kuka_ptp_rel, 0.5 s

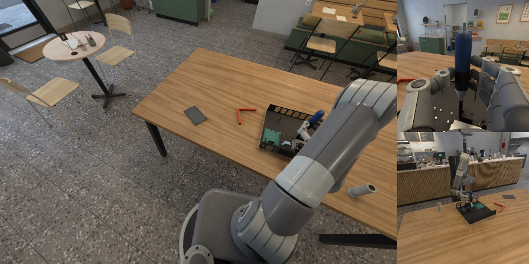R joints 27 52 -26 126 88 131 -119, 579 -294 174, 100 7 5, 7 -100 -1, 26, tips 0 -27 176, 30 22 177, 0 23 178, -30 23 178. Torso joints 690. Base. Head 12 56. Camera 9 171 787, 55 12 -83, 21 -98 0

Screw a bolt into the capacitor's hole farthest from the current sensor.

PTP_REL {A1 -0.30, A2 -0.43, A3 -0.17, A4 0.25, A5 0.26, A6 -0.28, A7 0.36}
GRIP(10.7)
SET_middle({middle_x 0.0, middle_y -1.0, middle_z -0.8})
